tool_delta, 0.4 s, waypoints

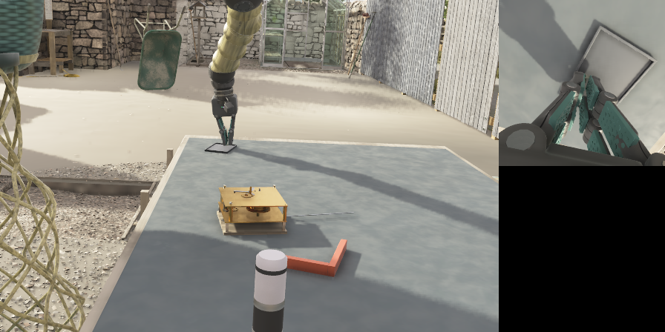R -55 394 1817, 12 99 10, -99 11 6, 6. Camera 428, 1 26 97, 100 -5 0

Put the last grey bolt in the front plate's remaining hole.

R644480479493498448494
